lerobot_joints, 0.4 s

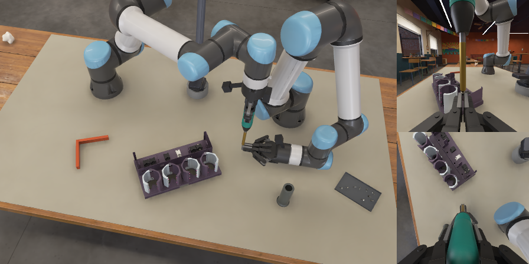R joints 55 32 50 82 90 -30, 360 242 1096, -1 -1 -100, -100 8 1, 36. L joints -41 12 139 62 41 0, 359 263 893, 0 -100 -1, -100 0 0, 2. Camera 1122 219 2011, -58 -11 -81, -19 98 0
{"right_j1.pos": 55.1, "right_j2.pos": 32.2, "right_j3.pos": 49.9, "right_j4.pos": 82.1, "right_j5.pos": 90.0, "right_j6.pos": -30.5, "right_grip.pos": 42, "left_j1.pos": -41.1, "left_j2.pos": 12.5, "left_j3.pos": 138.9, "left_j4.pos": 61.7, "left_j5.pos": 41.0, "left_j6.pos": 0.5, "left_grip.pos": 2}

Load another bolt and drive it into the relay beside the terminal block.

{"right_j1.pos": 55.2, "right_j2.pos": 32.6, "right_j3.pos": 49.4, "right_j4.pos": 81.9, "right_j5.pos": 89.9, "right_j6.pos": -30.4, "right_grip.pos": 31, "left_j1.pos": -41.1, "left_j2.pos": 12.3, "left_j3.pos": 138.8, "left_j4.pos": 61.5, "left_j5.pos": 41.0, "left_j6.pos": 0.5, "left_grip.pos": 0}
